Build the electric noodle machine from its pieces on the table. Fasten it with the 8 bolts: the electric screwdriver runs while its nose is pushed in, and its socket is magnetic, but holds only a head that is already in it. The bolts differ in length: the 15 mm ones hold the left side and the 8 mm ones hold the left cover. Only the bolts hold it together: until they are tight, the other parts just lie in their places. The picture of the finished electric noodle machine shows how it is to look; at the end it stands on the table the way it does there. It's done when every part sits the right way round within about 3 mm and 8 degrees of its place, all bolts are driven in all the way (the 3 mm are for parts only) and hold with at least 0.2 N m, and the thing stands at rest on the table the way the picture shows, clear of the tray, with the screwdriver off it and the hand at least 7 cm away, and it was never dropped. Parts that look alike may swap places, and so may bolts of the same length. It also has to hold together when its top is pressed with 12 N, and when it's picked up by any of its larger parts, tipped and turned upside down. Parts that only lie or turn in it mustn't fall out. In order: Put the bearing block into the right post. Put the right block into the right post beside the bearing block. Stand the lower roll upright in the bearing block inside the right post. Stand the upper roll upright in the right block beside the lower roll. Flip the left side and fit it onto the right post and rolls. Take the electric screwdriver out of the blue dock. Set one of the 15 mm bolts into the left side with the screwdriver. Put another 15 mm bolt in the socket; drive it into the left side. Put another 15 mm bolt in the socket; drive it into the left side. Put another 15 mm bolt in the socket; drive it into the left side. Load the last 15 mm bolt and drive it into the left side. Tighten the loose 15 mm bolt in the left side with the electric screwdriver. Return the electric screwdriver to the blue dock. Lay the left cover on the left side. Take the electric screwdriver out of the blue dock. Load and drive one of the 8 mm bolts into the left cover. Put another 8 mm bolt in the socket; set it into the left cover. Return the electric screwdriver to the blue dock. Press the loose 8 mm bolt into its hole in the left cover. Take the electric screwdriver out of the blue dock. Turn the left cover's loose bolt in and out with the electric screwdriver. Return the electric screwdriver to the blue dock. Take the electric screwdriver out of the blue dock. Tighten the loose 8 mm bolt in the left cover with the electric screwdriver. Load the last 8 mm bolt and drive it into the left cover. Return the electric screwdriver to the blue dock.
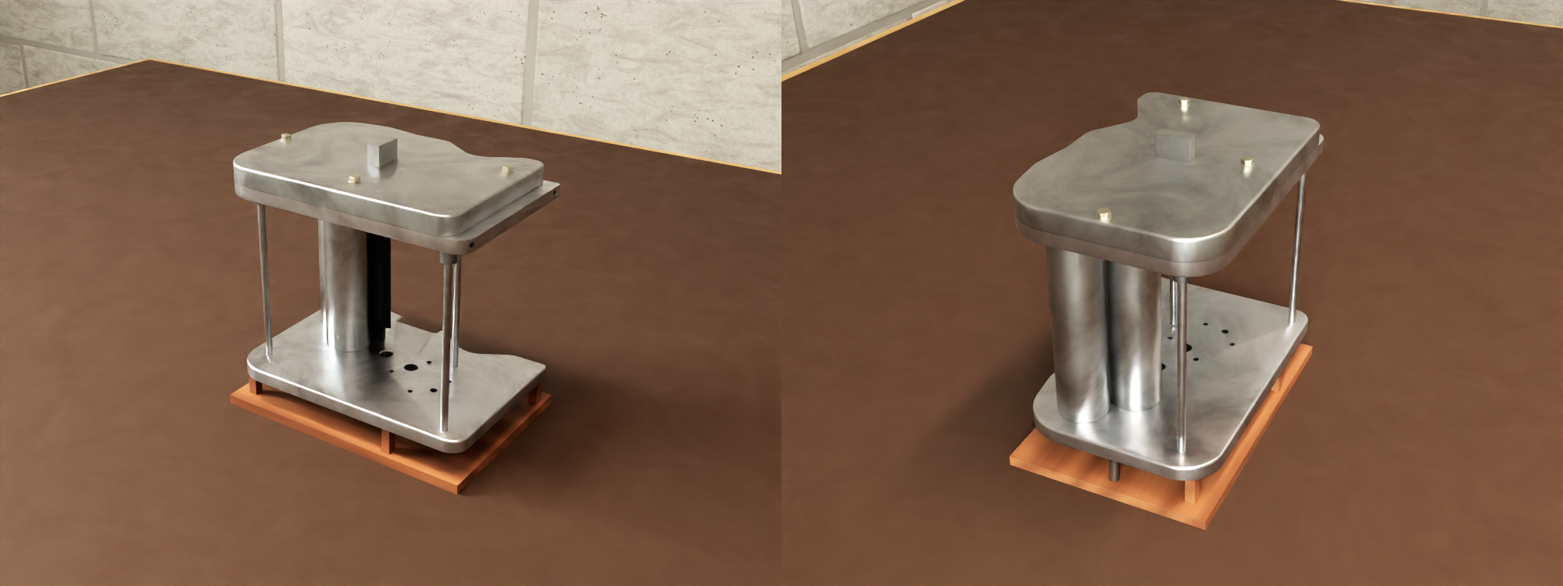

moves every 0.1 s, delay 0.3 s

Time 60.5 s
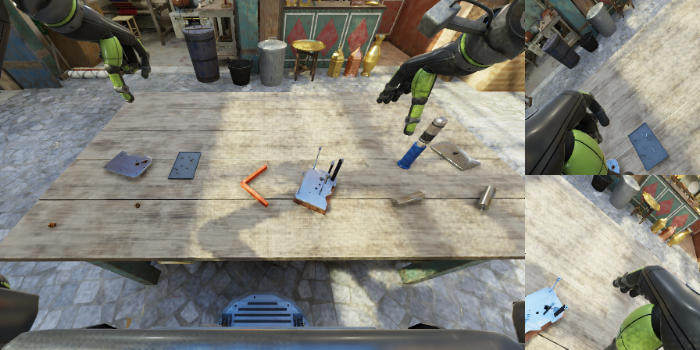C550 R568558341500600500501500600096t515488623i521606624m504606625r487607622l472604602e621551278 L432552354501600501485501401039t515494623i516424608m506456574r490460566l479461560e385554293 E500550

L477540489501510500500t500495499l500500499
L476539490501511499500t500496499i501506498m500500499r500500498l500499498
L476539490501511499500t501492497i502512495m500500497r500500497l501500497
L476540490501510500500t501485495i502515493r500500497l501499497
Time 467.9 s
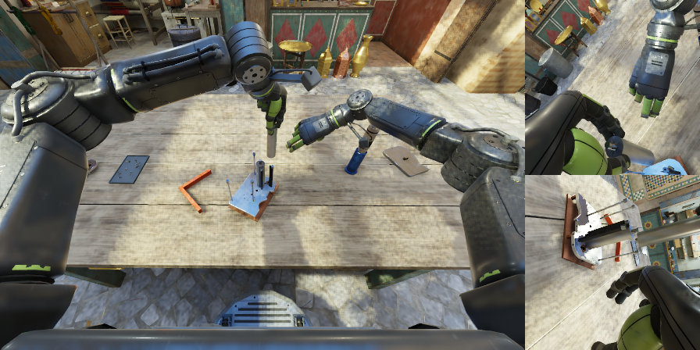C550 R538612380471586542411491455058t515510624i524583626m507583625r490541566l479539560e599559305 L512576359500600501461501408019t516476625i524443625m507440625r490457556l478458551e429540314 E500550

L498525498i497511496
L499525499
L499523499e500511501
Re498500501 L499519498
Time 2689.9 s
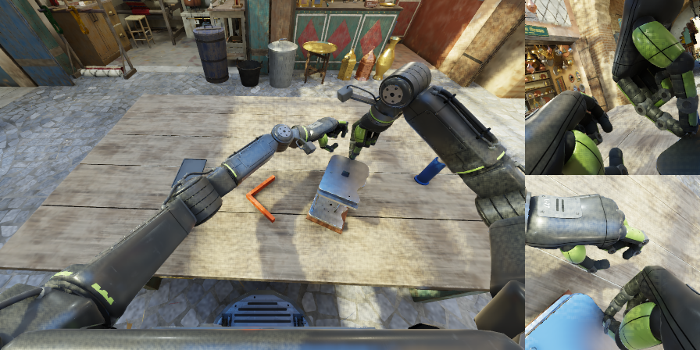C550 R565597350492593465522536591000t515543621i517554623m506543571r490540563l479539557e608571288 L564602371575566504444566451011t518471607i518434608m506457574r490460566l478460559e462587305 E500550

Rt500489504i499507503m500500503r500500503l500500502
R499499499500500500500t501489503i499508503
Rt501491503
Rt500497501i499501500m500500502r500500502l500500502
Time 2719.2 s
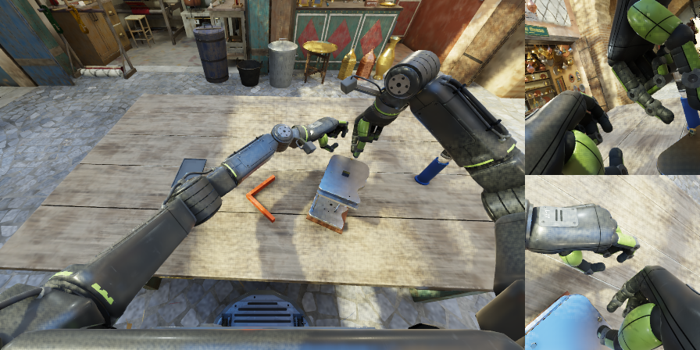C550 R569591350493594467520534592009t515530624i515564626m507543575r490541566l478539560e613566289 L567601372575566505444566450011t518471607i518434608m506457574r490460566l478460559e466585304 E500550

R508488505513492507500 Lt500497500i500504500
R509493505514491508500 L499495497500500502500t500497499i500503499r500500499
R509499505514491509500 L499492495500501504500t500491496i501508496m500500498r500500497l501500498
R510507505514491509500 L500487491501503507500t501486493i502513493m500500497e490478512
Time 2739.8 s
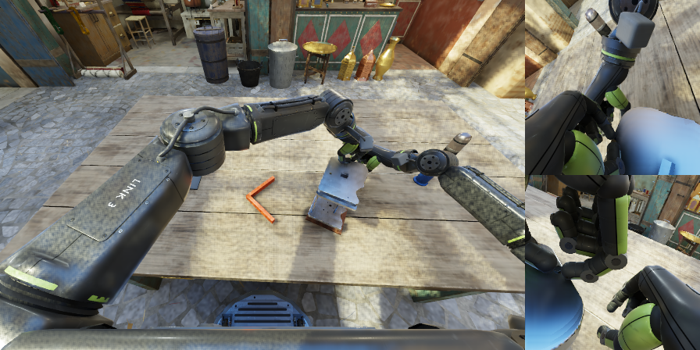C550 R577621360458590513482478596009t515530624i515564626m507543575r490541566l478539560e622583257 L565603349505600500406505467000t517465606i519445609m506456574r490460566l479461560e470551310 E500550

Lm500500497r500500497l501500497
Lt500498500m500500497r500500497
Lm500500497l500500498
Lm500500497r499500497l500500498
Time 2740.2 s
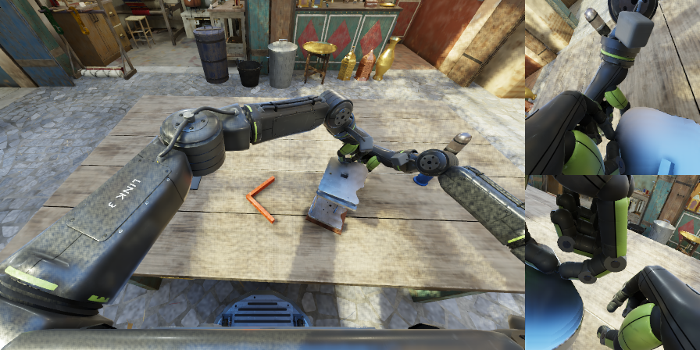C550 R576621359458590513482478596009t515530624i515564626m507543575r490541566l478539560e622583257 L565603349505600500406505467000t518463605i519446607m506456571r491460563l479461557e470551310 E500550

Lm500500497r499499498l500499498
hold
Lr500499499l500499499
Lr500499499
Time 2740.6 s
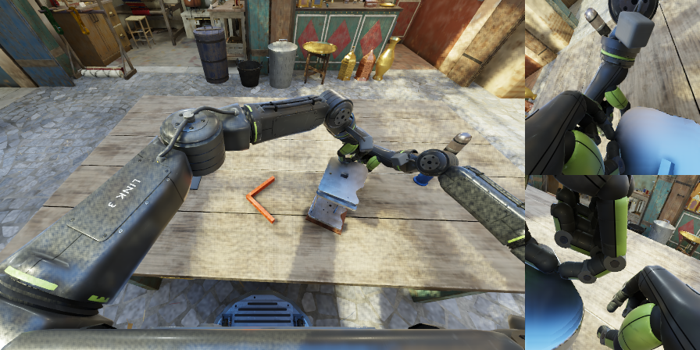C550 R576621359458590513482478596009t515530624i515564626m507543575r490541566l478539560e622583257 L565603349505600500406505467000t518463605i519446607m506456568r490460560l479461554e470551310 E500550

hold
hold
Lr500499500
hold
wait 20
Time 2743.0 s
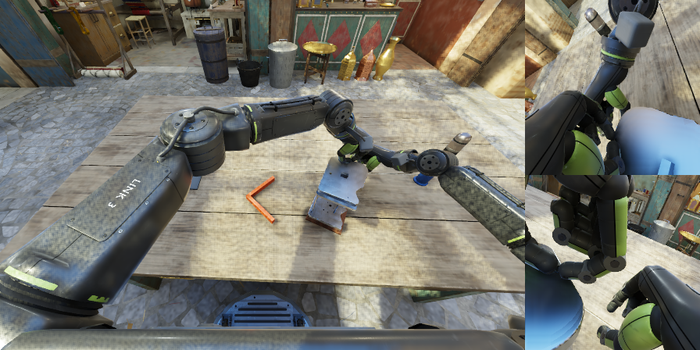C550 R576621359458590513482478596009t515530624i515564626m507543575r490541566l478539560e622583257 L565603349505600500406505467000t518463605i519446607m506456566r490458558l479459553e470551310 E500550

hold
hold
hold
hold
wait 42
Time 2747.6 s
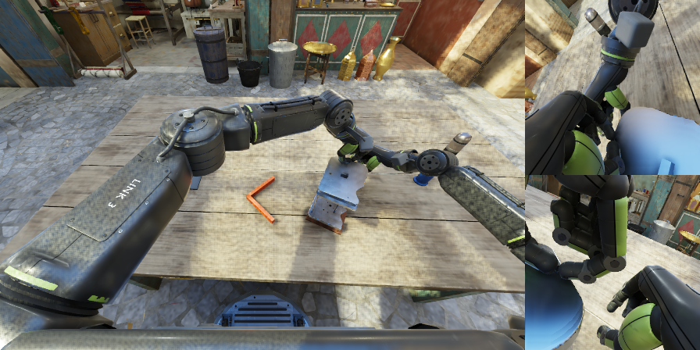C550 R576621359458590513482478596009t515530624i515564626m507543575r490541566l478539560e622583257 L565603349505600500406505467000t518463605i519446607m506456566r490458558l479459553e470551310 E500550

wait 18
L499499499
hold
hold
hold
hold
hold
hold
hold
hold
hold
hold
hold
hold
hold
hold
hold
L499498498
hold
Li500504498
Lt501497499m500499499r500500499
Lm500499498l500499499
Li501505498
Lr500499498
Lt500496499m500500499
Li501505497m500500499l500500499
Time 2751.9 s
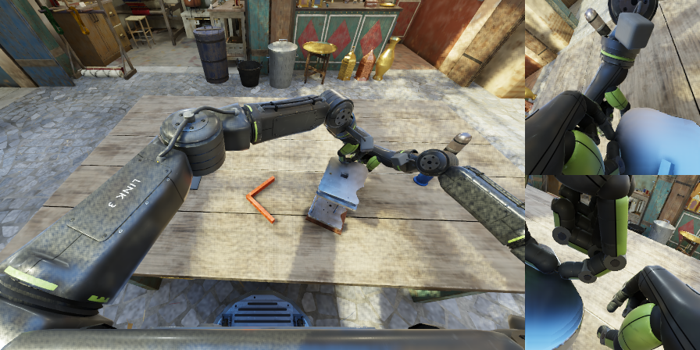C550 R576621359458590513482478596009t515530624i515564626m507543575r490541566l478539560e622583257 L565603349505600500406505467000t518463606i519446607m507455565r490458558l478459552e470551310 E500550

hold
hold
hold
L499498498
L500498498
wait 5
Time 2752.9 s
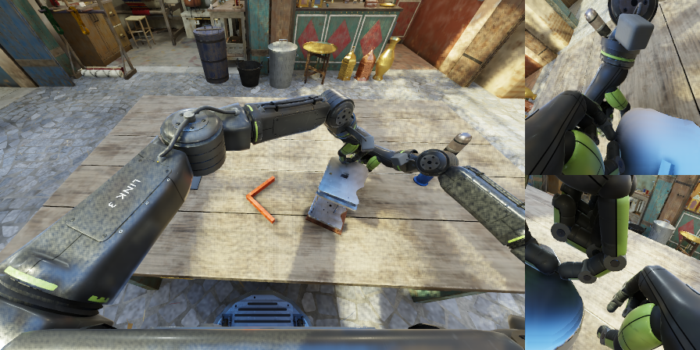C550 R577621359458590513482478596009t515530624i515564626m507543575r490541566l478539560e622583257 L565603348505600500406505468000t518463606i519447608m507455563r490457556l478459551e470551310 E500550

hold
L499498499
hold
hold
hold
hold
L499497498
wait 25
L499497498
hold
hold
hold
Li501505496
hold
hold
hold
hold
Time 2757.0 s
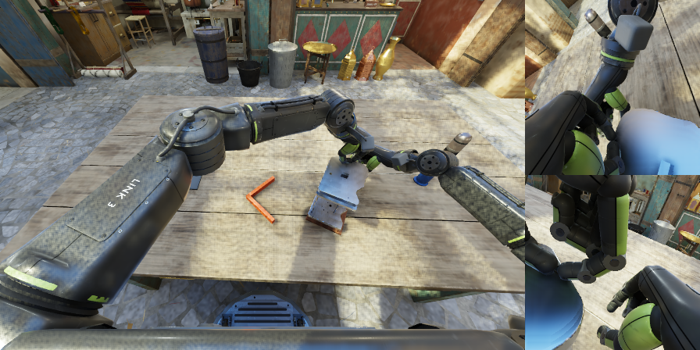C550 R580619360458590512481478596009t515530624i515564626m507543575r490541566l478539560e626581258 L568601349505600500406505466000t518463606i519447608m507455563r490457556l478459551e474549310 E500550

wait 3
L499497498
hold
L499496497
Lt500497498
Lt500496498i501507495
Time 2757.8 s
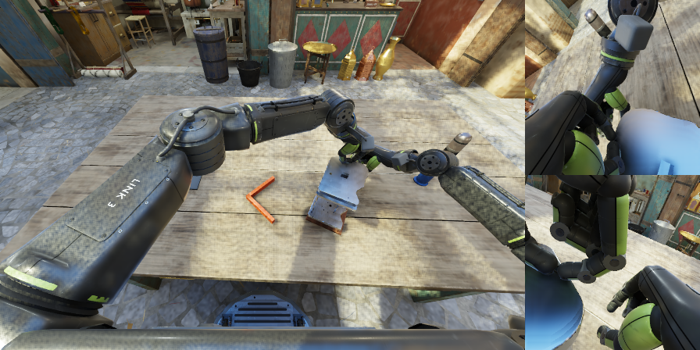C550 R580619360458590512481478596009t515530624i515564626m507543575r490541566l478539560e626581258 L568601349505600500406505466000t518463606i519447608m507455563r490457556l478459551e474549310 E500550

Lt500497499i501506496
Lm500500501r500500501l501500501
Lt500496499m500500502
Lr500501502l501500502
Li501506495
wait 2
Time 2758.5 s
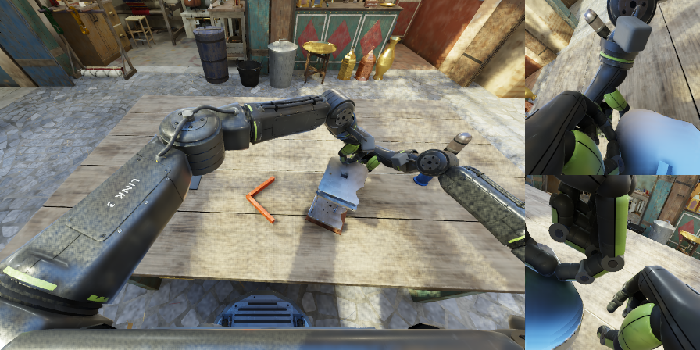C550 R580619360458590512481478596009t515530624i515564626m507543575r490541566l478539560e626581258 L568601348505600500406505466000t518462607i519448609m507455564r490457557l479459552e474549310 E500550

hold
hold
hold
hold
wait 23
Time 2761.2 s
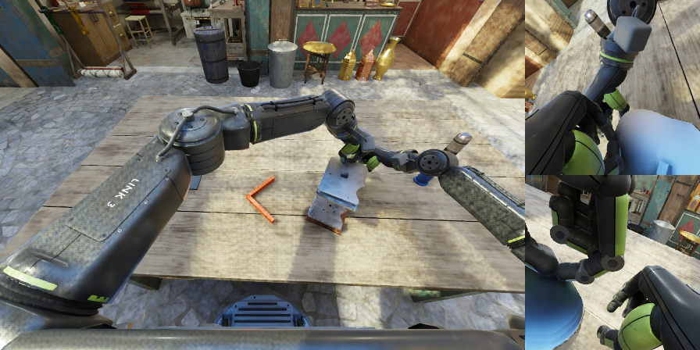C550 R576621359458590513482478596009t515530624i515564626m507543575r490541566l478539560e622582257 L565602348505600500406505467000t518462607i519448609m507455565r490458558l479459553e470551310 E500550

hold
hold
hold
hold
hold
hold
hold
hold
hold
hold
hold
hold
hold
hold
hold
hold
hold
hold
Lt499497498
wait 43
L499497499
L499498499
hold
L498498499
hold
hold
Lt499497499
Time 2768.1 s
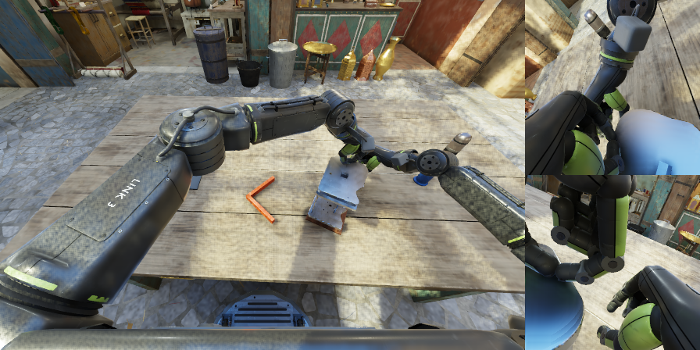C550 R577621359458590513482478596009t515530624i515564626m507543575r490541566l478539560e622582257 L565603348505600500406505468000t518462606i519448608m507455565r490458558l479459553e470551310 E500550

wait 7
L498498498
hold
hold
hold
hold
hold
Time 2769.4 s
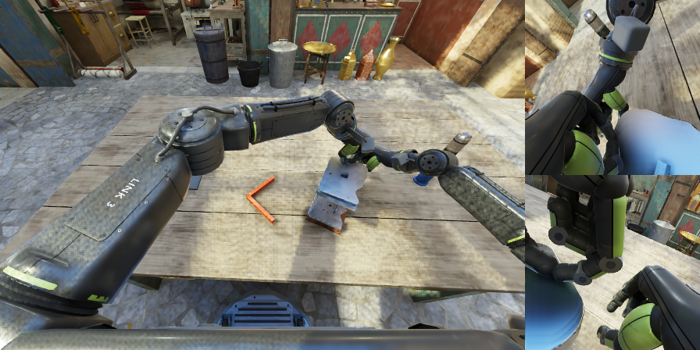C550 R576621360458590513482478596009t515530624i515564626m507543575r490541566l478539560e622583257 L565603348505600500406505467000t517461606i519448608m507455565r490458558l479459553e469551311 E500550

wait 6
L499498499
L500498500
hold
L500498500
hold
hold
Li501505496
hold
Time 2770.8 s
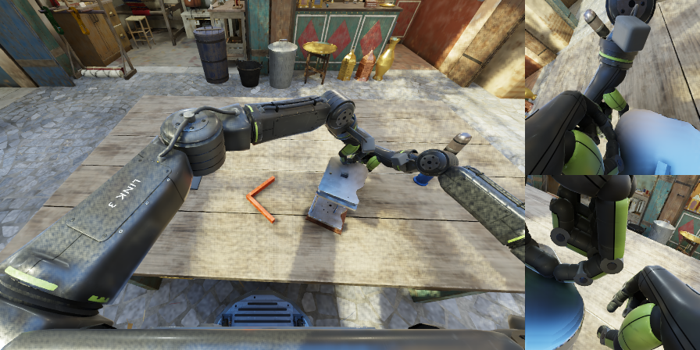C550 R577621360458590513482478596009t515530624i515564626m507543575r490541566l478539560e622583257 L565603348505600501406505468000t517461606i519449608m507455565r490458558l479459553e470551311 E500550

hold
L500498499
Lt500497499
hold
hold
hold
hold
hold
Lt500496498i500502499
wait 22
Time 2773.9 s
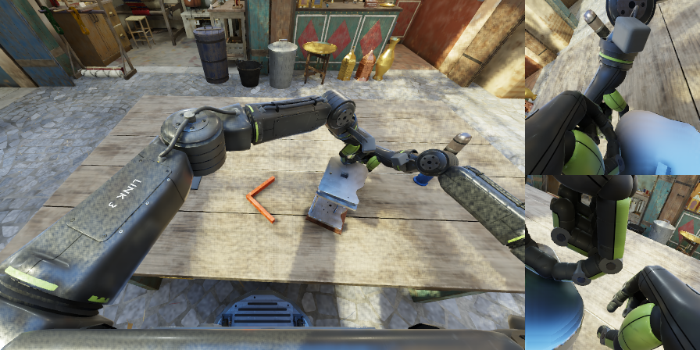C550 R577621360458590513482478596009t515530624i515564626m507543575r490541566l478539560e622583257 L565603348505600501406505468000t518462606i520451607m507455565r490458558l479459553e470551310 E500550

hold
hold
hold
hold
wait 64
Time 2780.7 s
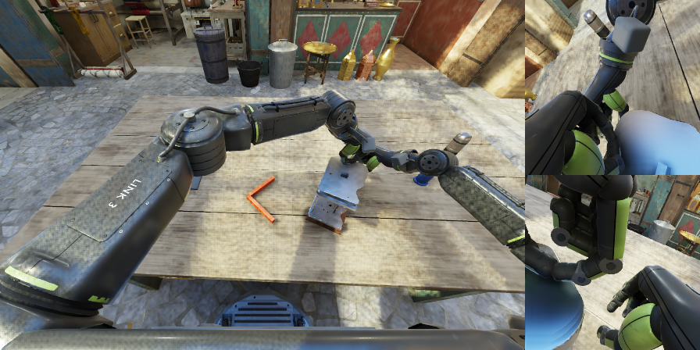C550 R577621360458590513482478596009t515530624i515564626m507543575r490541566l478539560e622583257 L565603348505600501406505468000t518462606i520451607m507455565r490458558l479459553e470551310 E500550

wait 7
Lm500501502r500500501l500501501
Lm500501503r500501502l500501502
Lt500498499i500501499m500500501r500500501l500500501
Lt500501500i500501500m500499499r500500499l500499499
Lt500502500i500498501m500500498
Lt500505501i499496501m500500499
Lt499510501i498486500m500500502r500500501l500501501
Lt499510501i498485500m500502503r500501504l500500502
L499499498t500503499i499491500m500502504r500501504l501502505
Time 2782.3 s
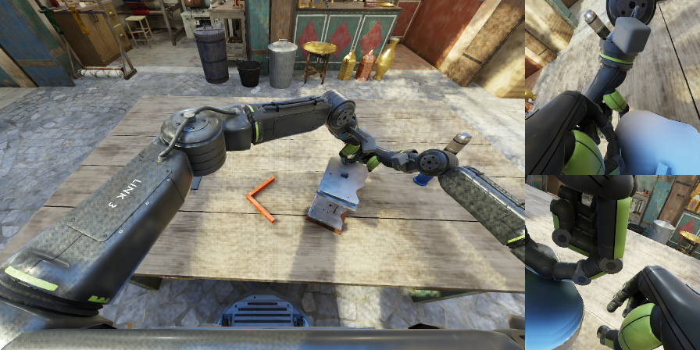C550 R577621360458590513482478596009t515530624i515564626m507543575r490541566l478539560e622583257 L565602348505600501406505468000t518463606i520451607m507456566r490458559l478459553e470551310 E500550

Lt500498499m500500506r500501505
Li500501500r500501503l500500502
Lm499499504l500500502
L498497499r500500502
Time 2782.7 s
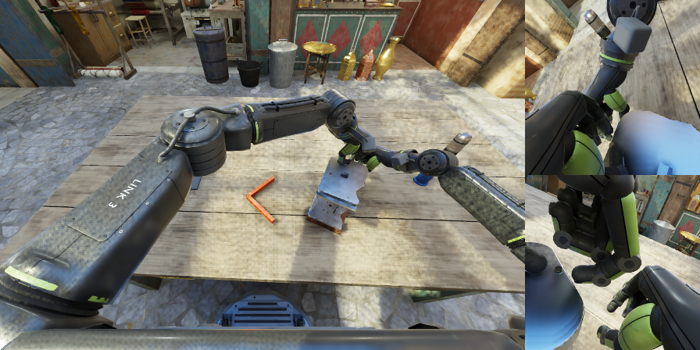C550 R576621359458590513482478596009t515530624i515564626m507543575r490541566l478539560e622583257 L565602348505600500406505467010t518472607i518436607m507458568r491459562l478459555e470551310 E500550

L498495499l500501502
L498492499
L498490498
L498487498
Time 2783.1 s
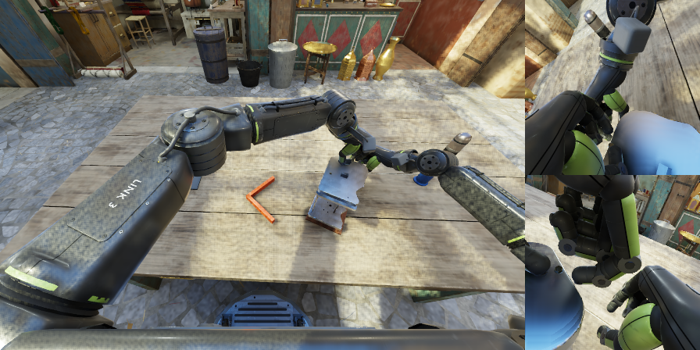C550 R576621359458590513482478596009t515530624i515564626m507543575r490541566l478539560e622583257 L565602348505600500406505468007t518469606i518437608m506457574r491460565l479460559e470551310 E500550

L499484498
L500486498
L499492499
L499497499
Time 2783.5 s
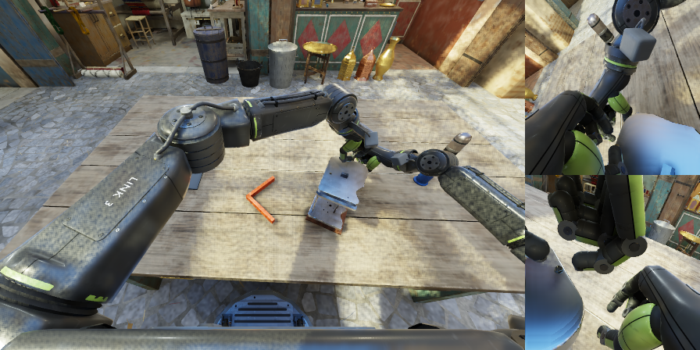C550 R576621359458590513482478596009t515530624i515564626m507543575r490541566l478539560e622583257 L565599348505600500406505467007t518469606i518437608m506457574r491460566l479461560e470549310 E500550

hold
hold
hold
hold
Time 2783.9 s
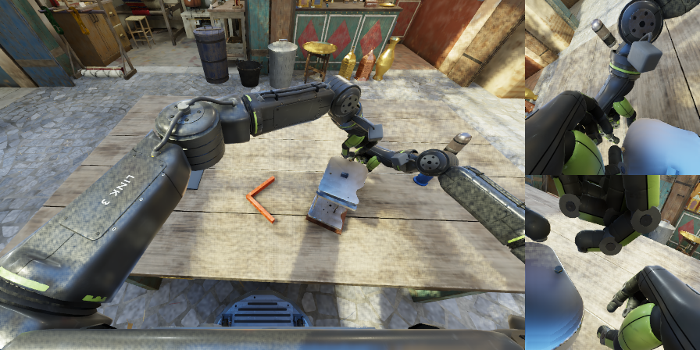C550 R577621360458590513482478596009t515530624i515564626m507543575r490541566l478539560e622583257 L565595348505600500406505467007t518469606i518437608m506457574r491460566l479461560e470548310 E500550

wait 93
L498497500500499498500
L498495502500499496500
L497491505500498493500
L496486509499498490500
R499495500 L495481513499497487500
R499490500 L496479515499496484500e483505505
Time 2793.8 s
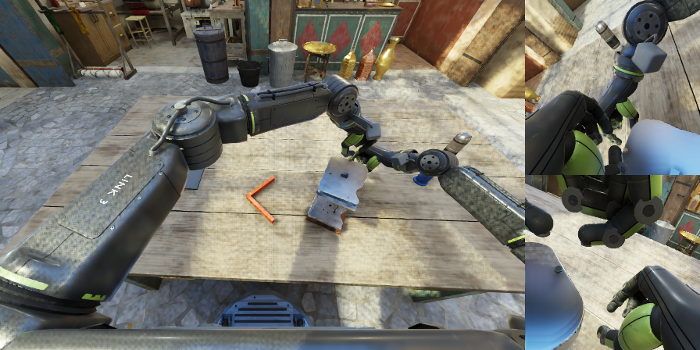C550 R576621360458590513482478596009t515530624i515564626m507543575r490541566l478539560e622583257 L565594349509600500406508466007t518469606i518437608m506457574r491460566l479461560e469548311 E500550

R499481500499501499500e502493503 L496481516499496482500
R498472499498501498500 L495487517500496481500e483516504
R497465498497501498500 L495502516499496482500
R498454499498501497500 L497510516499496482500
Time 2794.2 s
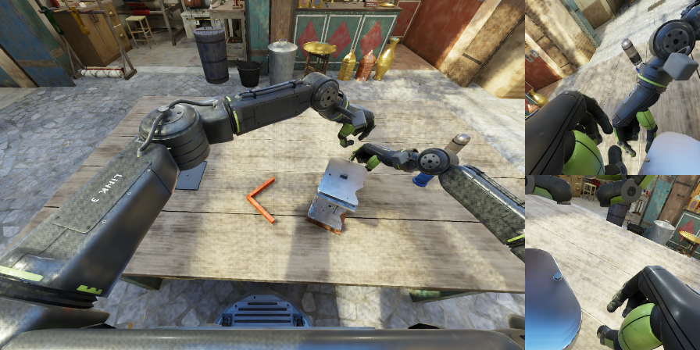C550 R577618358458590513482478596009t515530624i515564626m507543575r490541566l478539560e623582255 L565587353532595500413530461007t518469606i518437608m506457574r491460566l479461560e460552310 E500550

R496457497496502496500 L496525516499496482500e495541496
R495461496494503495500 L496531517499496481500e499545492
R493467495492504493500 L496531516500496483500
R490473493490505491500 L496530514500496486500e513548484
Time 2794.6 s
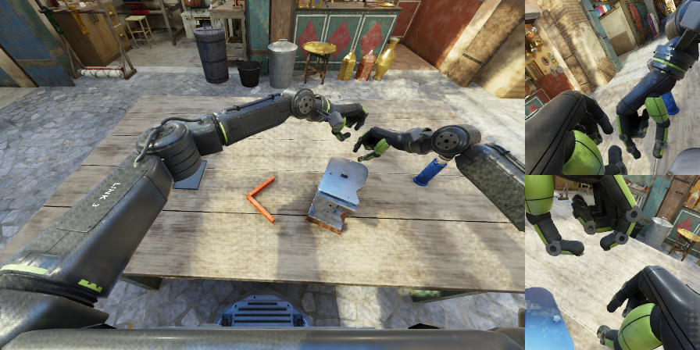C550 R576603359462592510483482597009t515530624i515564626m507543575r490541566l478539560e623577260 L565588362553585501424548456007t518469606i518437608m506457574r491460566l479461560e456560314 E500550

R489477493489506490500 L497522510500497489500
R488483493488506490500 L498516507500498492500e514521489
R488488493487506490500 L499508502500499495500
R488493492487507490500 L499502500
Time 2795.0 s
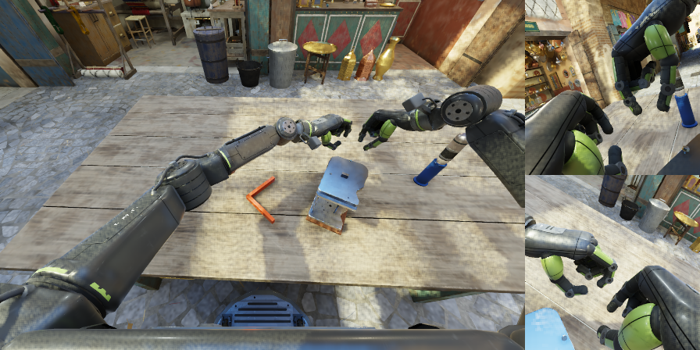C550 R574590357472596500489497599009t515530624i515564626m507543575r490541566l478539560e622572266 L564601369571571503439563452007t518469606i518437608m506457574r491460566l479461560e457579309 E500550

R488498492487507490500
R488503492487506491500
R489507493487505492500
R490510493489505493500
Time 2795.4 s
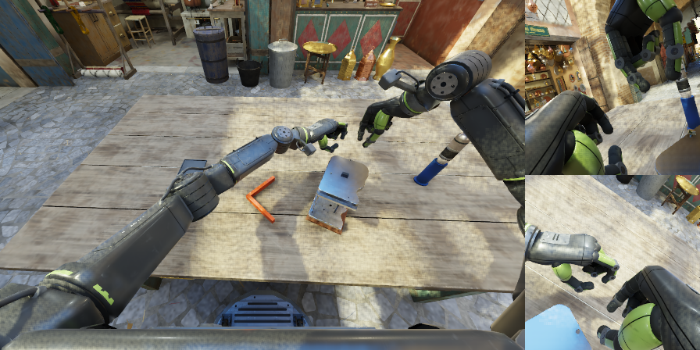C550 R570586354485598484500516599009t515530624i515564626m507543575r490541566l478539560e616568278 L564604371575566504444567451007t518469606i518437608m506457574r491460566l479461560e460585306 E500550

R492511494492504494500
R495511496495502496500
R497507497497501498500
hold
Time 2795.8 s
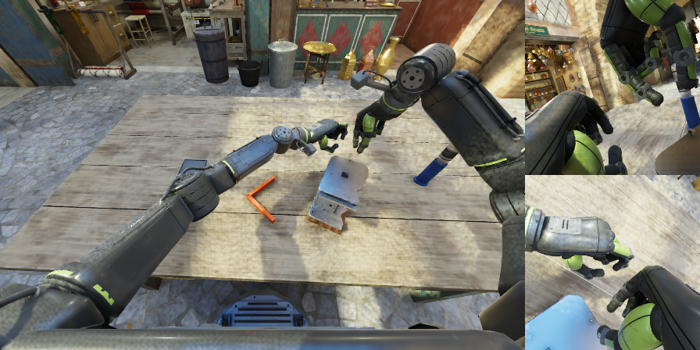C550 R569588351494595468509533594009t515530624i515564626m507543575r490541566l478539560e615565288 L568602372575566505444566450007t518469606i518437608m506457574r491460566l479461560e464583305 E500550

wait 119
R499500499
R499502499
R499505499
R499507499
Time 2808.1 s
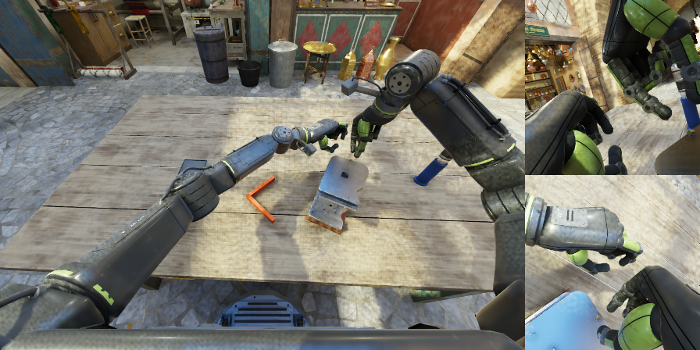C550 R565593349496593464513536592009t515530624i515564626m507543575r490541566l478539560e608568288 L564604371575566504444566451007t518469606i518437608m506457574r491460566l479461560e460585306 E500550

R499508498
R499507499
R498505499
R498503499
